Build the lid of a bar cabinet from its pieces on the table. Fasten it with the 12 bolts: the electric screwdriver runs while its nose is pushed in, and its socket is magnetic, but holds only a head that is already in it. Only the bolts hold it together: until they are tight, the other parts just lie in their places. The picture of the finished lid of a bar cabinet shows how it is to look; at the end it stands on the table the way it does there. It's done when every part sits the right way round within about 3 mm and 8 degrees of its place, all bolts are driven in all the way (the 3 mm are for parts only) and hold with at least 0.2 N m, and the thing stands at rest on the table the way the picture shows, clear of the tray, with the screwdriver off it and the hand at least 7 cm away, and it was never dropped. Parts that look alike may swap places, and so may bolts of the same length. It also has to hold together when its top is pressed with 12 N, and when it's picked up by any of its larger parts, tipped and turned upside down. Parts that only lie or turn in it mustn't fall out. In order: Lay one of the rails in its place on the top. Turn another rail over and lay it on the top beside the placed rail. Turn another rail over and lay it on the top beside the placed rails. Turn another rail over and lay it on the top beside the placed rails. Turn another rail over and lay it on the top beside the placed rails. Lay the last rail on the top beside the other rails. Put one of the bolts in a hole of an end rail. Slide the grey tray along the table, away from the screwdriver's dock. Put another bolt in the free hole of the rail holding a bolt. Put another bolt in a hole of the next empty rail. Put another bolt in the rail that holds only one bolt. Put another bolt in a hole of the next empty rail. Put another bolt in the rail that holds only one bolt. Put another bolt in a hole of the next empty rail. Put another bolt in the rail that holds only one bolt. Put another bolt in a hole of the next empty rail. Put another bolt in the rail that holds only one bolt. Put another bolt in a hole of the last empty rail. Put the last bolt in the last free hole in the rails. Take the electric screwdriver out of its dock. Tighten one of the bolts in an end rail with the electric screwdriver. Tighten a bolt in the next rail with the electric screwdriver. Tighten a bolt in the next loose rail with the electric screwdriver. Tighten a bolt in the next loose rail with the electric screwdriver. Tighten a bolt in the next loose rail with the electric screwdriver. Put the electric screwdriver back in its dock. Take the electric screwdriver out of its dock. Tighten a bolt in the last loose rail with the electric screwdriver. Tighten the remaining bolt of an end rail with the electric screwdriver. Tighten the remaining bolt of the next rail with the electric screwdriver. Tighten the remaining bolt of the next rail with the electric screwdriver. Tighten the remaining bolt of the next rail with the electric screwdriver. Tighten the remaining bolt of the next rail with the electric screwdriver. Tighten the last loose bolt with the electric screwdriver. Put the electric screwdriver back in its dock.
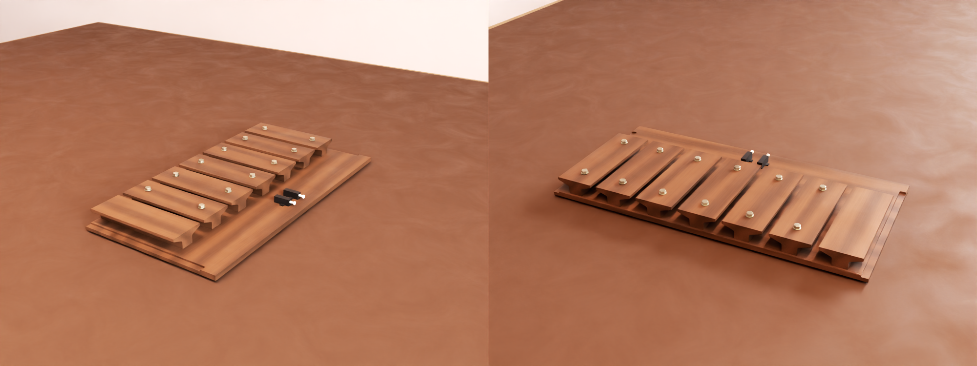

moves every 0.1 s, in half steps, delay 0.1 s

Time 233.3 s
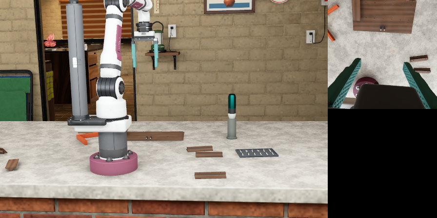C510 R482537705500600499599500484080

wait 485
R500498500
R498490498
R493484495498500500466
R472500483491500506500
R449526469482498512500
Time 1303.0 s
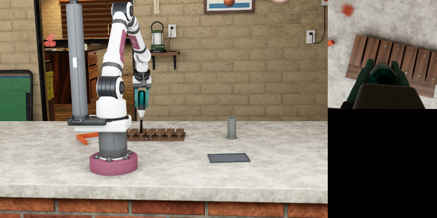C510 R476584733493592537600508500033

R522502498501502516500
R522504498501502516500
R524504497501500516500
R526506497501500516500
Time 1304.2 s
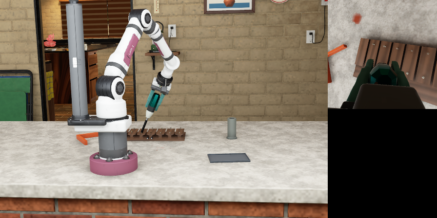C510 R486585732463584541592540501033

R533434493497508496500
R555428491497514494500
R576432491496518493500
R590442492494522491500
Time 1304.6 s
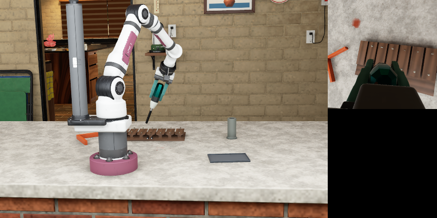C510 R495572730469586542593537493033

R600454492494524489500
R605464494493526487500
R606470491493526487500
R608474489495526487500
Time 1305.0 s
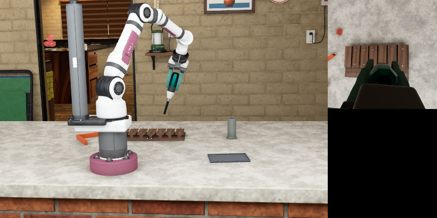C510 R515562727483590541593529476033

R609482487495528487500
R609488487493528487500
R609494487493526485500
R611498486493526485500
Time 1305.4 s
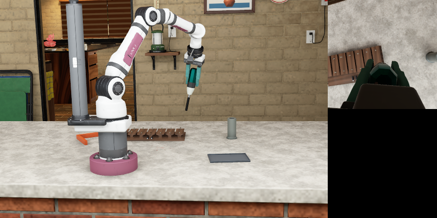C510 R538559724499592538588519457033

R612500488493528487500
R612502490495528487500
R613506492495526485500
R605510494495524487500
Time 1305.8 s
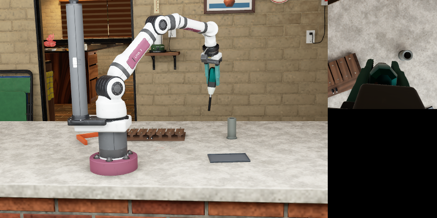C510 R561559721514594532580509441033

R588514493496520489500
R564518492496514491500
R536520495499508494500
R516520499
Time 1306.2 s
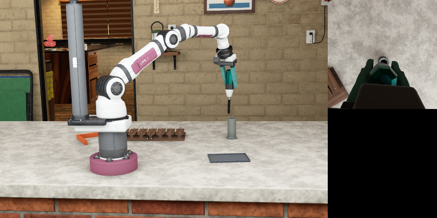C510 R577563719523593527572502431033

R504518501500502498500
R500522502
R496530503
R496542503
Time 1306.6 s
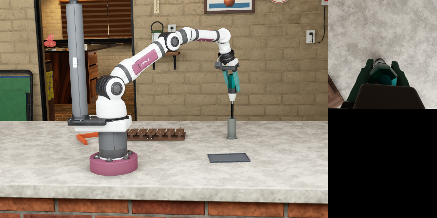C510 R578568719525593526571501430033

R498552500
R498556498
R498556498
R498548500
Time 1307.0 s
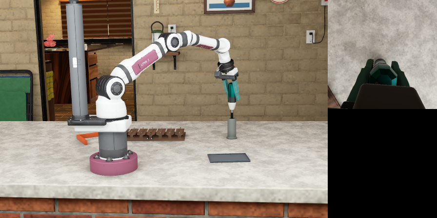C510 R577579719525593527572501430033

R498536500
R500526500
R500516500
R500508500
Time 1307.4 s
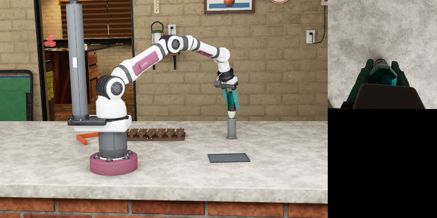C510 R577587719525593526572501430033

R500504500
R500504500
hold
hold
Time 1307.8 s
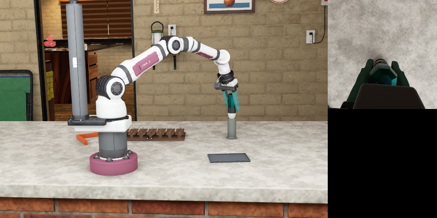C510 R577588719525593526572500430033

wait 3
R498500500500500502517
hold
hold
R500500500
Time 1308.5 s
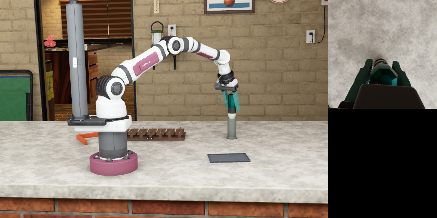C510 R577588719524593526572501430050

hold
hold
hold
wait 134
R500502498498500500500
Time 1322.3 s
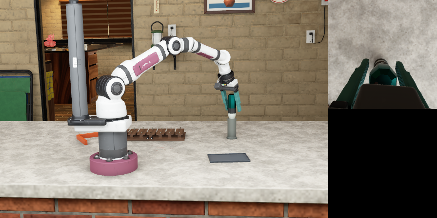C510 R577588719524593526572501430050

R497504496496500503500
R495506495495500505500
R496506493493500505500
R496506493493500505500
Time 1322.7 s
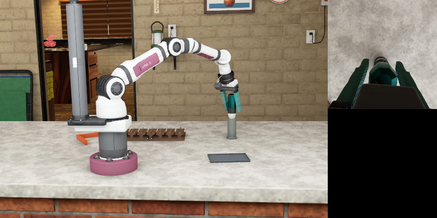C510 R577589718522595523572501430050

R495506495493500504500
R497504496494498503500
R498502498
hold
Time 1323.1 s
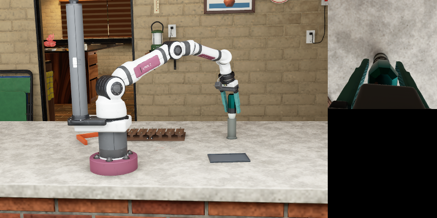C510 R576590717519596520572500431050

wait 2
R500500500500500500460
R500500500500500500460
R500500500500500500460
R500500500500500500460
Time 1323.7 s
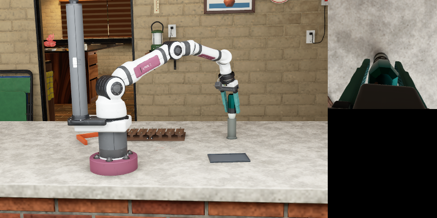C510 R576590718519596520572500431033

R502500500500500500467
hold
hold
hold
hold
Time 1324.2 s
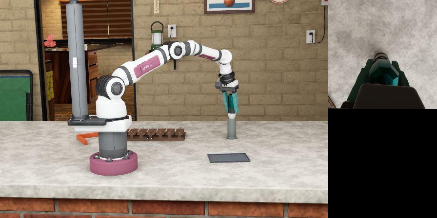C510 R576590718519596520572500431033

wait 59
R500496500
R500490498
R502480498
R500474500
R500460500
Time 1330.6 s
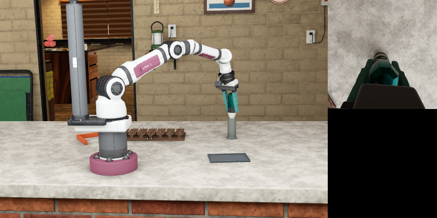C510 R576588717519596520572500431033

R500444500
R500434498
R500430500
R498432500
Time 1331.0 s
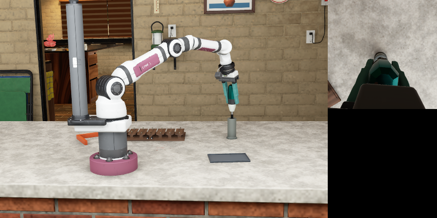C510 R576576717519596520572500431033

R492438502500498500500
R480450504500494500500
R465468507500490500500
R447482508500486500500
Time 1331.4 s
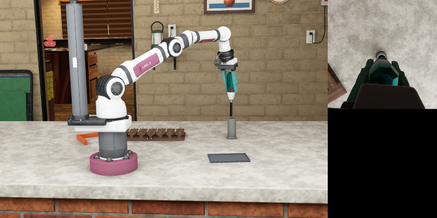C510 R573565718519596520574500433033

R431486510500482500500
R418486508500478500500
R404486509500476502500
R396488508498474502500
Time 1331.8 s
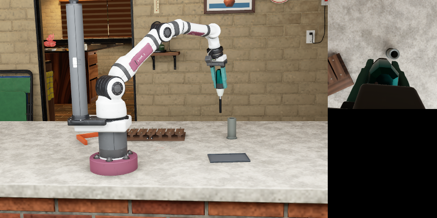C510 R558562720517596523583499443033

R393494507498470502500
R391500507498470502500
R390502509500472502500
R388502510500470502500
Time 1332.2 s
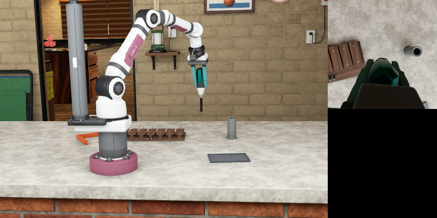C510 R536561723512596526592499461033

R390502511499470504500
R392502511499470504500
R390504511500470502500
R388508512500470502500
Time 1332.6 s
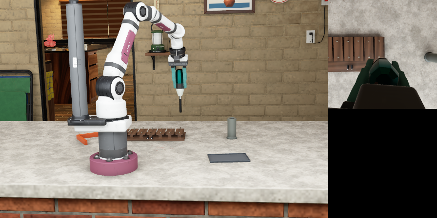C510 R513562725505596528598500482033

R387510516500472502500
R389514518500472502500
R391520515500470502500
R395528515500472502500
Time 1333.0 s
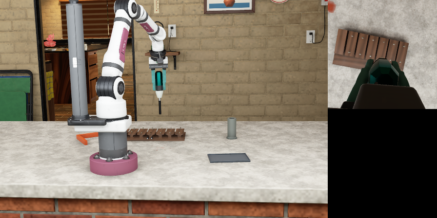C510 R490565729499596529600500502033

R399536514500472502500
R409542512500476502500
R426546508500480502500
R450542504498486502500
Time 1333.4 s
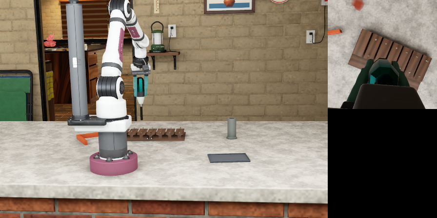C510 R470574732494596528598500521033

R476536501498492502500
R492524502
R500512500
hold
